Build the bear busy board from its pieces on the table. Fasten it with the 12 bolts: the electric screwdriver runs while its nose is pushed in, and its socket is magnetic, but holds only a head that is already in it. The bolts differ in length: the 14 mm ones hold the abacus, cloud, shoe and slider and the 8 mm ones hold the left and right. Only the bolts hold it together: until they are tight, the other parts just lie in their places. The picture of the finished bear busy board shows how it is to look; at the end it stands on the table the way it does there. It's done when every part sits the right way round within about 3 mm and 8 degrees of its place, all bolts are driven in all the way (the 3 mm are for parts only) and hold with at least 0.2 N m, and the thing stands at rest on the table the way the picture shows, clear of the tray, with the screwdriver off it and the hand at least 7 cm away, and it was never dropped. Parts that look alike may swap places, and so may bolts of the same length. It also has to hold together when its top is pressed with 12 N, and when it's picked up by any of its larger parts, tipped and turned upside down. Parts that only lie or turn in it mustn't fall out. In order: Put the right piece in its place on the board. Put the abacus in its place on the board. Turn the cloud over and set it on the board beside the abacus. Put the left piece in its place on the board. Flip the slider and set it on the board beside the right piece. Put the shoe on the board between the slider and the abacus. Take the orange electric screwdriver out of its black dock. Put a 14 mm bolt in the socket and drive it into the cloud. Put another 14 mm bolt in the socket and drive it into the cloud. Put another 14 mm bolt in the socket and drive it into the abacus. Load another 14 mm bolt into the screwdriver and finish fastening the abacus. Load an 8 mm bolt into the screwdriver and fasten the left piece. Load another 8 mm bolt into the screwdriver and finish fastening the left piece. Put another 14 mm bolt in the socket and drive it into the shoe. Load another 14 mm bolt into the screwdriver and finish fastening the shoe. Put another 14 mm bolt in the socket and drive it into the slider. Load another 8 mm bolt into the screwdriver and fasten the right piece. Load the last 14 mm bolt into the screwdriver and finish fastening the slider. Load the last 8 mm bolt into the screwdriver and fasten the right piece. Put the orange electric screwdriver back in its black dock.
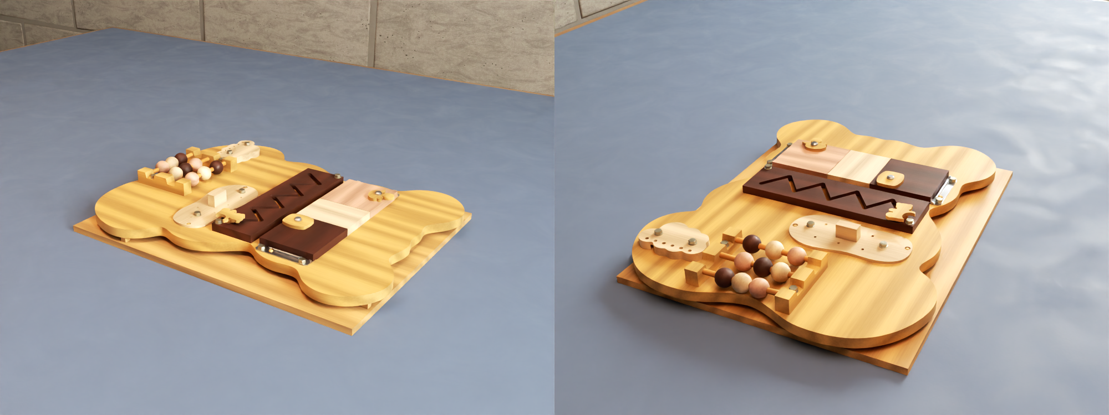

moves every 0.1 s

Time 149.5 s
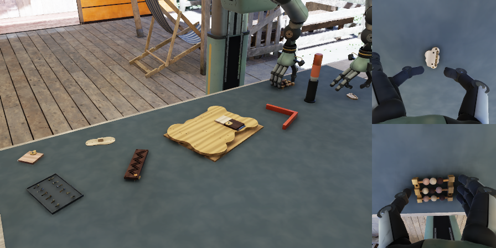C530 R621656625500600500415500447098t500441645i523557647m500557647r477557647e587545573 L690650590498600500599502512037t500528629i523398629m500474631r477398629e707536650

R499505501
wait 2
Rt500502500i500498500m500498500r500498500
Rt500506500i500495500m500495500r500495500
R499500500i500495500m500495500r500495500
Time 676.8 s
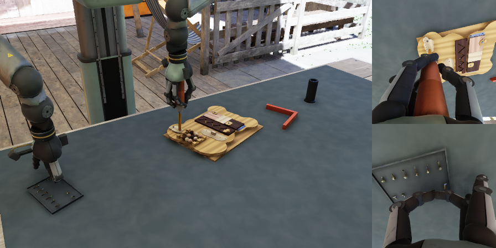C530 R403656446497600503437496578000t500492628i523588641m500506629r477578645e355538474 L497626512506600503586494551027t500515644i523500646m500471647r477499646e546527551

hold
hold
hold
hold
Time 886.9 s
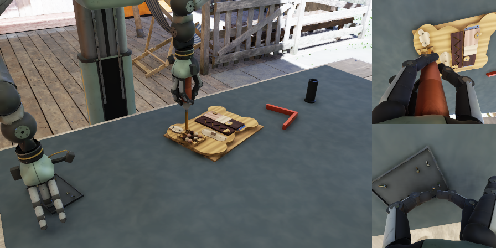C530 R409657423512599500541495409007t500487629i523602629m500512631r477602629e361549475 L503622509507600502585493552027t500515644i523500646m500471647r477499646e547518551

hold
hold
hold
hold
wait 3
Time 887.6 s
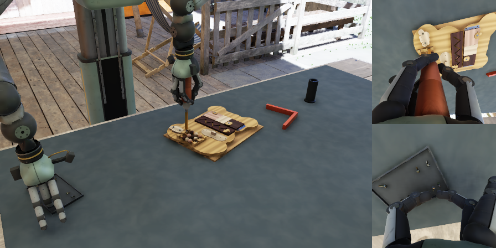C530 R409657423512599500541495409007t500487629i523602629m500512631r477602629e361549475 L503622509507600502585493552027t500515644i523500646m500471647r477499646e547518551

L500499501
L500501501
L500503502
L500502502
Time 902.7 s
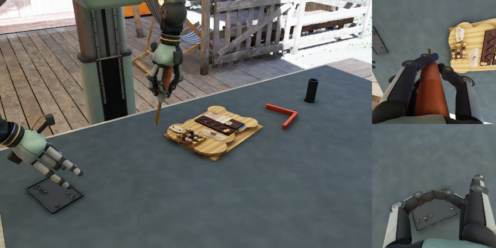C530 R417636440558574534551500414000t500492628i523584643m500506630r477578645e352548478 L482607490484598489584520551027t500515644i523500646m500470647r477499646e544513548

R502496506502499496500 L465497469492500512500
L464497470492500513500r500499500
L464499470491500513500
R500499503 L464500469491500513500e487518492
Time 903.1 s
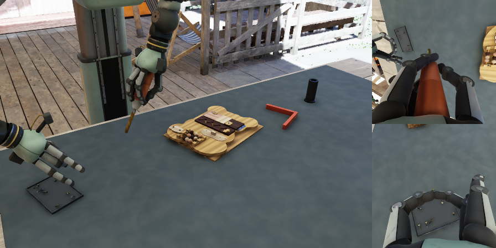C530 R418636441561571536551500414000t500492628i523584643m500506630r477578645e353548478 L465606476466591479578540547027t500515644i523500646m500470647r477499646e539521545

Rt500503497e505500498 L465499467492500513500r500501500
L466497467492500512500
L467498471492500512500
Rm500495498 L472500476493500510500
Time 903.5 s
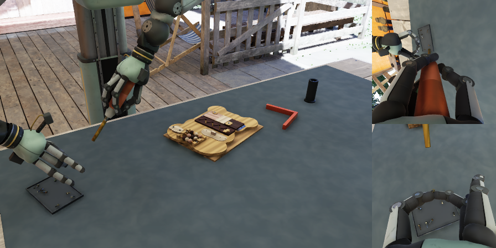C530 R418636441561571536551500414000t500492628i523584643m500506630r477578645e353548478 L450606461449581469569559542027t500515644i523500646m500470647r477499646e532529541

L479506483496500506500e482513492
L484510488497499503500
L486514492
L491511496
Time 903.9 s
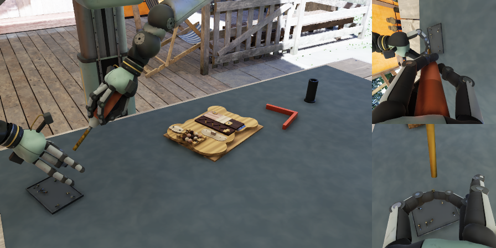C530 R418636441561571536551500414000t500492628i523584643m500506630r477578645e353548478 L441611455445576466565565540027t500515644i523500646m500470647r477499646e525534538

L496503499
Rm500496498 L500499502500500500500
hold
hold
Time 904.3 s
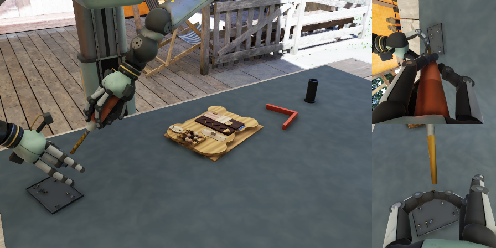C530 R418636441561571536551500414000t500492628i523584643m500506630r477578645e353548478 L440612454445576466565565540027t500515644i523500646m500470647r477499646e524535537

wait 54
Rt500504497
hold
hold
hold
hold
hold
hold
hold
hold
hold
hold
L500498502
L497499502
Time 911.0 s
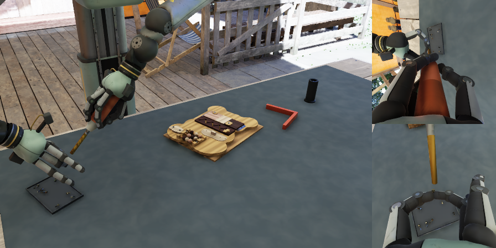C530 R418636441561571536551500414000t500492628i523585643m500506630r477578645e353548478 L440612454445576466565565540027t500515644i523500646m500470647r477499646e524535537

L495500502
L496501501
R500498502 L498501500
L499501501
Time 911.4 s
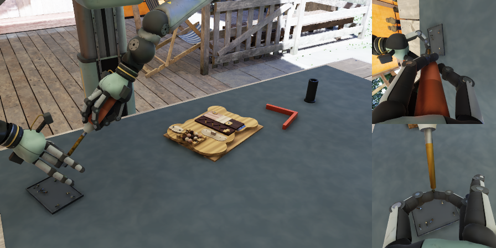C530 R418636441561571536551500414000t500492628i523585643m500506630r477578645e353548478 L438613454445576466565565540027t500515644i523500646m500470647r477499646e522536537

L499500501
L499500501
L499500501
L499500501
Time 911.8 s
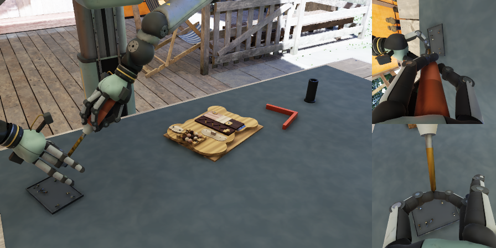C530 R418636441561571536551500414000t500492628i523585643m500506630r477578645e353548478 L438614453445576466565565540027t500515644i523500646m500470647r477499646e521537537

L499500501
L498501500
L498502500
L498501501
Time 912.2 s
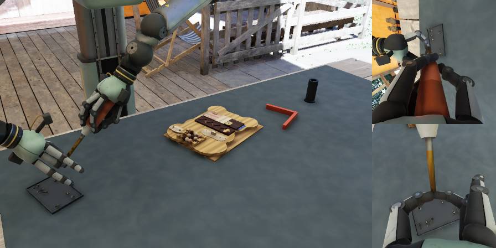C530 R417636441560571536551500414000t500492628i523585643m500506630r477578645e353548478 L437615453445576466565565540027t500515644i523500646m500470647r477499646e520537536

R502497503500500499500 L498501501
L497502501
hold
L498501501
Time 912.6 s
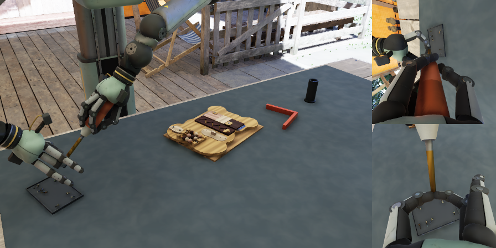C530 R417636441561571536551500414000t500492628i523585643m500506630r477578645e353548478 L436615453445576466565565540027t500515644i523500646m500471647r477499646e519538536

hold
L499501501
hold
hold
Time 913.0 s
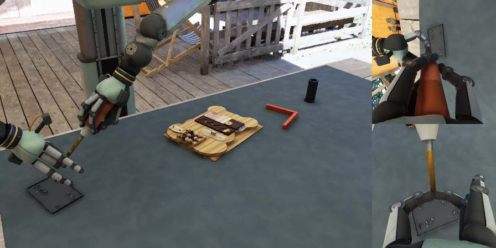C530 R417636441561571536551500414000t500492628i523585643m500506629r477578645e353548478 L436615453445576466565565540027t500515644i523500646m500471647r477499646e519538536

hold
Rm500497499
Rt500503498i500506496r500502499
Ri500507495r500505498 L501499502
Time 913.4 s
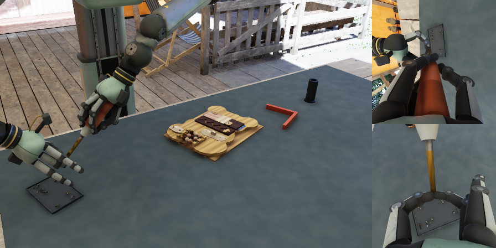C530 R417636441561571536551500414000t500492628i523586642m500506630r477579645e353548478 L436615453445576466565565540027t500515644i523500646m500471647r477499646e519538536

Ri500507495r500506497 L502497503
Ri500507495r500505497 L502496502
Rr500503498 L502497502
Rr500502499
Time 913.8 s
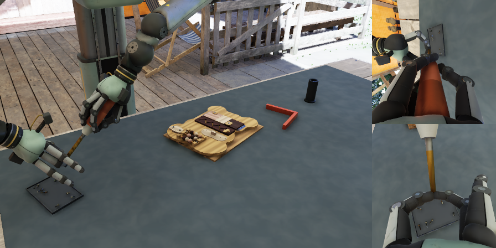C530 R418636441561571536551499414000t500492628i523588640m500506630r477584642e353548478 L437615453445576466565565540027t500515644i523500646m500470647r477499646e520537536

L500498501
hold
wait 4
Ri500503498m500498500r500499501
Rt500502498
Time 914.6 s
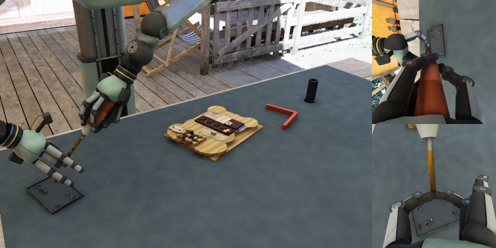C530 R418636441561571536551499414000t500492628i523589640m500506630r477585642e353548478 L437614453445576466565565540027t500515644i523500646m500471647r477499646e520537536

R500499502i500504497m500499500r500500501
R499499501t500502499i500504497r500502499
R498500500t500501499i500504497r500503498e506497496
R497502500r500505496
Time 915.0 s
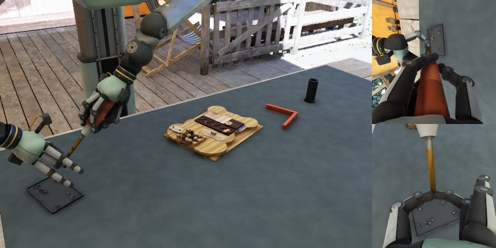C530 R417636441561571536551500414000t500492628i523591639m500506630r477587641e353547478 L437615453445576466565565540027t500515644i523500646m500470647r477499646e520537536

R496503499i500505496r500504497
R497503500t500502499
R498501500t500501500m500499499r500502499
R500500502i500504497r500502499
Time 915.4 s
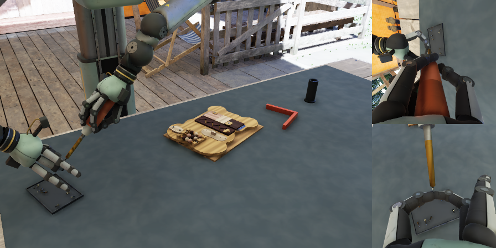C530 R416638440561571536551499414000t500493628i523592638m500505630r477591638e355547477 L437615453445576466565565540027t500515644i523500646m500470647r477499646e520537536

R500498502i500505496
Rr500501499
Rm500499500
hold
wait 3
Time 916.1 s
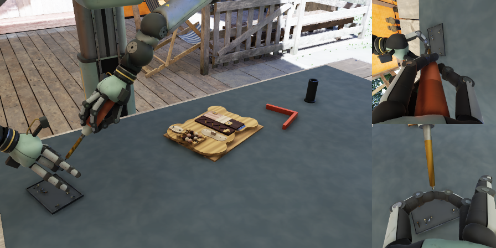C530 R416638440561571536551499414000t500492628i523593637m500505630r477592637e355547477 L437615453445576466565565540027t500515644i523500646m500470647r477499646e520537536

hold
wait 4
Rr500501500
hold
hold
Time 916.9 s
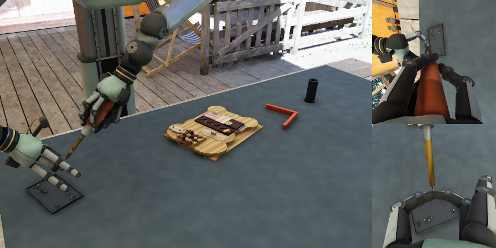C530 R416638440561571536551499414000t500492628i523593637m500505630r477593637e355547477 L437615453445576466565565540027t500515644i523500646m500470647r477499646e520537536

Rr500500499
Rr500501499
Rr500501499
Rr500499500
Rr500499501
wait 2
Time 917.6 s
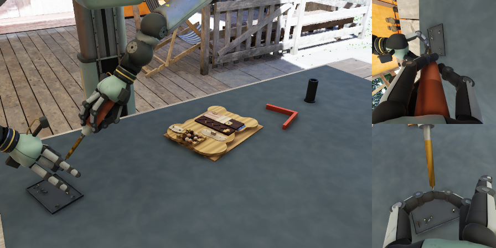C530 R416638440561571536551499414000t500492628i523593637m500505630r477593637e355547477 L437615453445576466565565540027t500515644i523500646m500470647r477499646e520537536

hold
hold
hold
hold
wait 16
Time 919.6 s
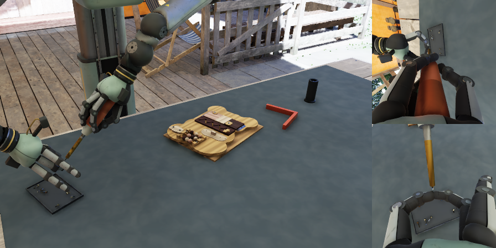C530 R416638440561571536551499414000t500492628i523593637m500505630r477593637e355547477 L437615453445576466565565540027t500515644i523500646m500470647r477499646e520537536

hold
hold
hold
hold
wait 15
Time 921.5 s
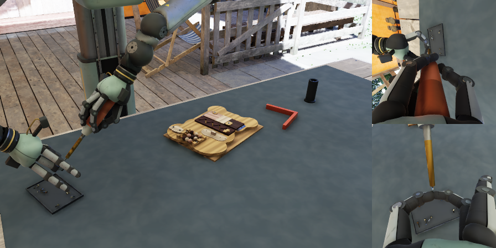C530 R416638440561571536551499414000t500492628i523593637m500505630r477593637e355547477 L437615453445576466565565540027t500515644i523500646m500470647r477499646e520537536

hold
hold
hold
hold
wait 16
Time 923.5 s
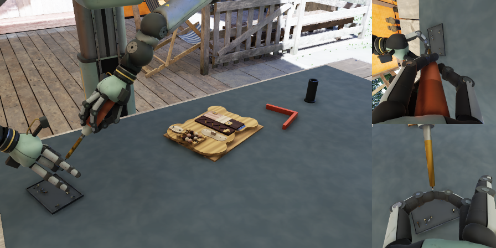C530 R416638440561571536551499414000t500492628i523593637m500505630r477593637e355547477 L437615453445576466565565540027t500515644i523500646m500470647r477499646e520537536

hold
hold
hold
hold
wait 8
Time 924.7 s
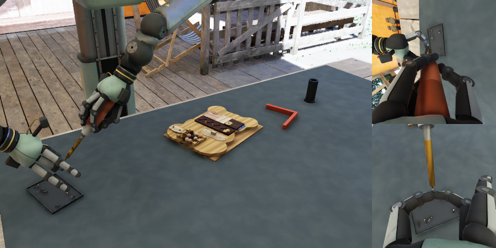C530 R416638440561571536551499414000t500492628i523593637m500505630r477593637e355547477 L437615453445576466565565540027t500515644i523500646m500470647r477499646e520537536

hold
hold
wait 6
Ri500504497 L501497502
Rt500499501m500500499r500502498 L506492506
